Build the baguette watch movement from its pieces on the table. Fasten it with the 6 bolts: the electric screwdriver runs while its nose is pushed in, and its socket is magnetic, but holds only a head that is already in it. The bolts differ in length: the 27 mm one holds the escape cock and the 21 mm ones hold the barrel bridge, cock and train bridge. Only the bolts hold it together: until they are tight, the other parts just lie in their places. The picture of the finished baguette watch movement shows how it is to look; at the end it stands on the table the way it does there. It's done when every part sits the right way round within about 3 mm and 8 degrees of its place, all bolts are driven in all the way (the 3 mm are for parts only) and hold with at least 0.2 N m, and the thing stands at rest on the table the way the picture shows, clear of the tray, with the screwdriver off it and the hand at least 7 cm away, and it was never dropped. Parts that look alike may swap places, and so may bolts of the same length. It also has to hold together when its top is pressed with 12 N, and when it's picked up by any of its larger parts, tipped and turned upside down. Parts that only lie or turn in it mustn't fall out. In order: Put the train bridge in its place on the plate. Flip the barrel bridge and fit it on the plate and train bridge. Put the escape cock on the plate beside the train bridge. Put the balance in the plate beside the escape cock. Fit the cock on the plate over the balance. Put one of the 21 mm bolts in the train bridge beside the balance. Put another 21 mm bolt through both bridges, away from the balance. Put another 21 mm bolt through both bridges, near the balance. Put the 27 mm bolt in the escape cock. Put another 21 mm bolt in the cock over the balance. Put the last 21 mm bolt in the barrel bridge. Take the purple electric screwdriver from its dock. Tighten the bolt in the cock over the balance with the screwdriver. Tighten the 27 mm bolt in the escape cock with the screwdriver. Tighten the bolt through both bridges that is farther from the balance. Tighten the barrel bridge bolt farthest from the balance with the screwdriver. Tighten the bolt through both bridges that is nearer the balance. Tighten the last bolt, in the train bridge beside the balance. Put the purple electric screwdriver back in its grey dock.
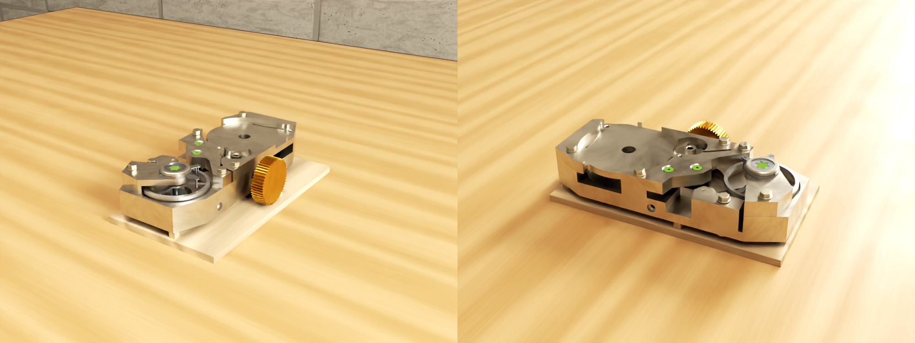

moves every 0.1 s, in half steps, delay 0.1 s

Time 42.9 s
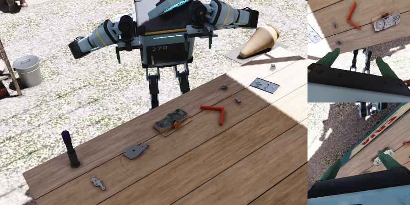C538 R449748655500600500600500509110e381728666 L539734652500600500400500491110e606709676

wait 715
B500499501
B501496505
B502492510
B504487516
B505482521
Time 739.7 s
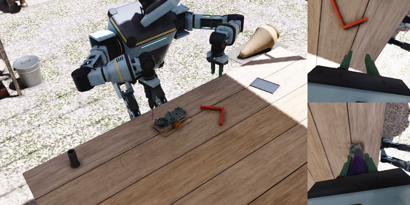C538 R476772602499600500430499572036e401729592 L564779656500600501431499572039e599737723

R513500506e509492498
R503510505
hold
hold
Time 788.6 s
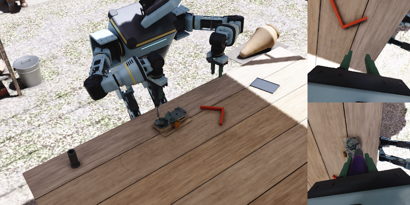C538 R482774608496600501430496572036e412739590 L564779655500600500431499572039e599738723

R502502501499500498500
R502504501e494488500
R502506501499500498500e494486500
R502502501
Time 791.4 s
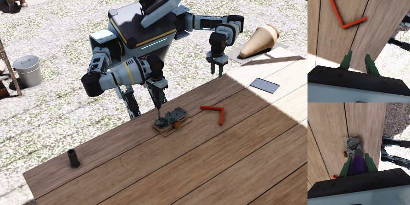C538 R483778608499600500430500572036e409735591 L564779655500600500431500572039e599738723

R498512499
hold
hold
R500512500
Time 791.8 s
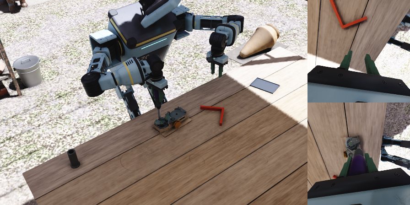C538 R483778608499600500430500572036e409735591 L564779656500600500431500572039e599738723

hold
hold
hold
R499512502
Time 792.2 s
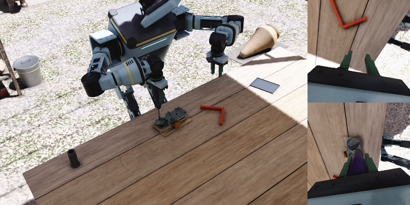C538 R483778608499600500430499572036e409735591 L564779656500600500431500572039e599738723

hold
hold
hold
hold
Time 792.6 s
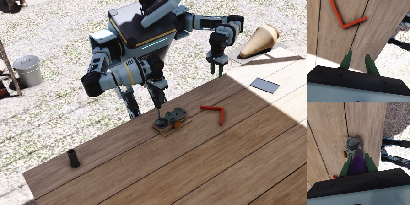C538 R483778608499600500430500572036e409735591 L564779656500600500431500572039e599738723

hold
R499512502
hold
hold
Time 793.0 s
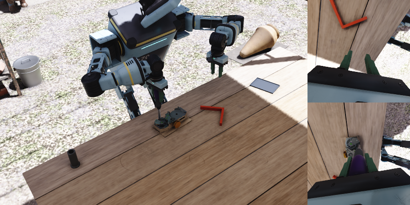C538 R483779609499600499430500572036e409735591 L564779656500600500431500572039e599738723

R500512500
hold
hold
hold
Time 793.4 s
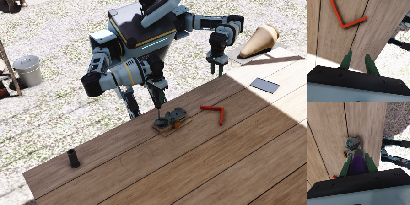C538 R483779608499600500430500572036e409736591 L564779656500600500431500572039e599738723

R500512500
hold
hold
R499512502
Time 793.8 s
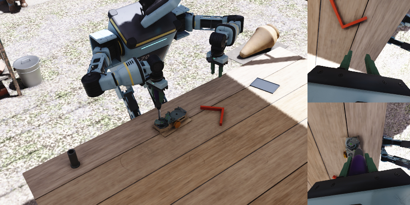C538 R483779608499600500430499572036e409736591 L564779656500600500431500572039e599738723

hold
hold
hold
hold
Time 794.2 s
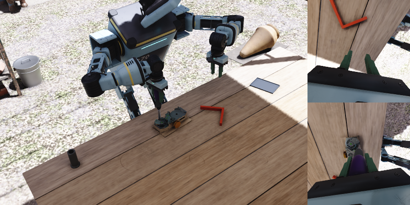C538 R483779608499600499430500572036e409736591 L564779655500600500431500572039e599738723

hold
R500512500
hold
hold
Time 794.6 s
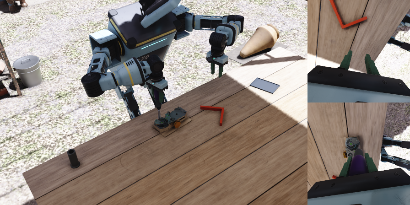C538 R483779608499600500430500572036e409736591 L564779656500600500431500572039e599738723

hold
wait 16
R500510500
R498504499
R498496501
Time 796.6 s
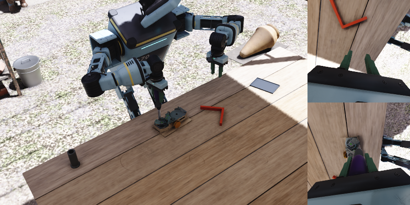C538 R483779608499600500430499572036e409736591 L564779656500600500431500572039e599738723

R499486502
R501476502
R503460505
R515462514
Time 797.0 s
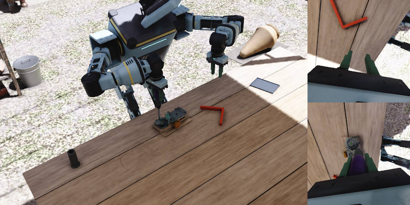C538 R483775609499600500430499572036e410733591 L564779655500600501431499572039e599738723

R535478530e543476501
R549492540e555466502
R547498540e555468504
R535502532
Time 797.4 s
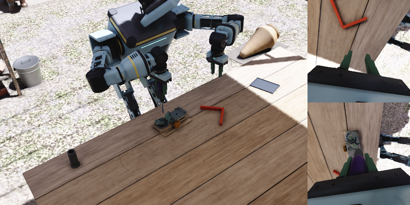C538 R491772616498600500430499572036e420728591 L564780655500600501431499572039e599739723

R520498518
R508506508500500500500
R504504501
hold
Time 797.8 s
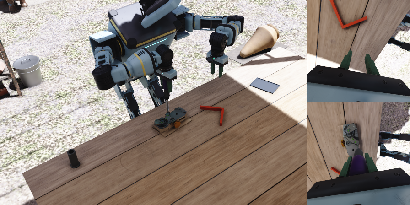C538 R495772619499600500430499572036e424727592 L564779655500600500431500572039e599738723

hold
hold
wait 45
R500502500
R500504500
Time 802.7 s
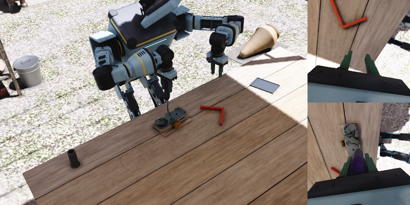C538 R495773619499600500430499572036e424728592 L564779655500600500431499572039e599738723

R500504500
R498504499
R498504499
hold
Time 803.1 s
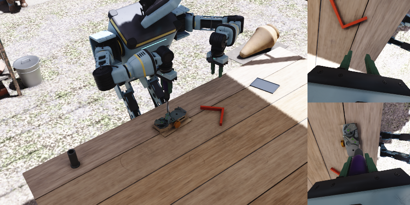C538 R495774619499600500430499572036e424728591 L564779655500600500431499572039e599738723

R500502500
R500502500
R500502500
R500504500
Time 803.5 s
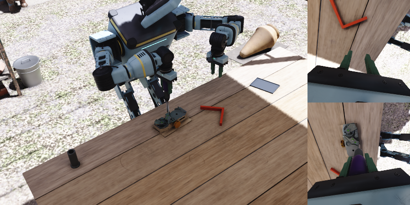C538 R495774619499600500430499572036e424729591 L564779655500600500431500572039e599738723

R500506500
R500508500
R502510501
R502510501
R501510498
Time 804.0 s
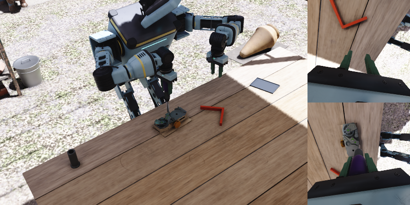C538 R495775619499600500430500572036e424729591 L564779655500600500431500572039e599738723

R498512499500500500500
R499512502
R500510500
R500510500
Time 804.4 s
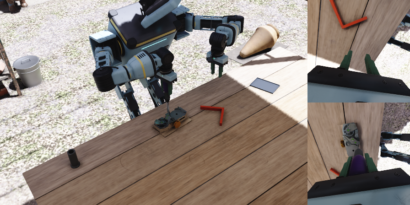C538 R495776619500600500430500571036e424730591 L564779655500600500431500572039e599738723

hold
R498510499
hold
hold
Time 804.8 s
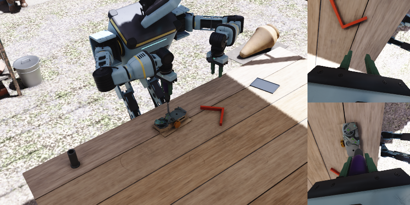C538 R495776619500600500430500572036e424730591 L564779656500600500431500572039e599738723

R498510499
hold
R498510499
R498512499
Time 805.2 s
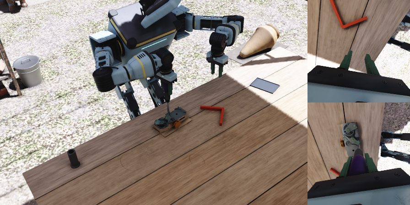C538 R495776619500600500430500572036e424730591 L564779656500600500431500572039e599738723

hold
hold
R498512499
hold
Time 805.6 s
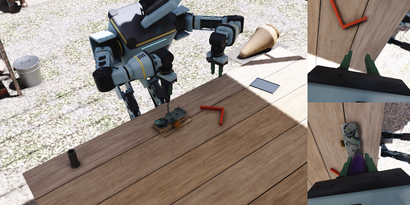C538 R495777619500600500430500572036e423730591 L564779656500600500431500572039e599738723

hold
hold
R500512500
hold
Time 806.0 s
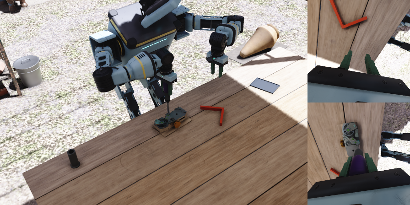C538 R495777619500600500430500572036e424730591 L564779656500600500431500572039e599738723

hold
R498512499
hold
hold
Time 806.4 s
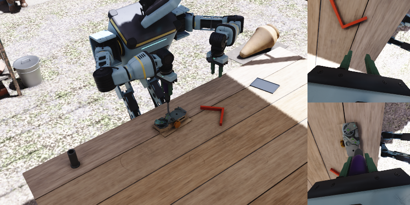C538 R495777619500600500430500572036e424730591 L564779656500600500431500572039e599738723

hold
hold
hold
hold
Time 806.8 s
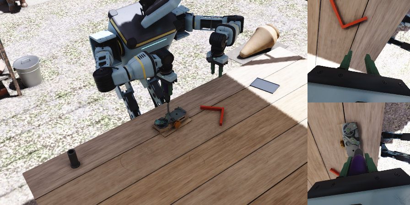C538 R495777619500600500430500572036e424730591 L564779655500600500431500572039e599738723

R498510499
R498512499
hold
hold
